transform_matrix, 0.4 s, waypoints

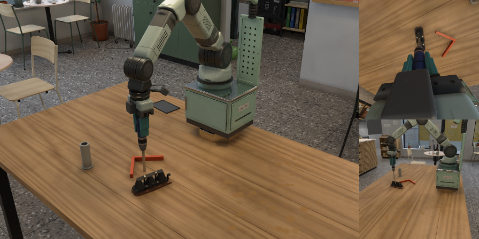R 529 73 252, 2 0 -100, -22 -98 0, 31. Camera 1294 986 883, -65 -62 -45, -69 73 -1
matrix: 0.975 -0.221 0.018 0.529 -0.221 -0.975 -0.002 0.073 0.018 -0.002 -1.000 0.252; gripper: 0.031

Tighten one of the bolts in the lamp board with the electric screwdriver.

matrix: 0.975 -0.221 0.020 0.530 -0.221 -0.975 -0.002 0.074 0.020 -0.003 -1.000 0.234; gripper: 0.000
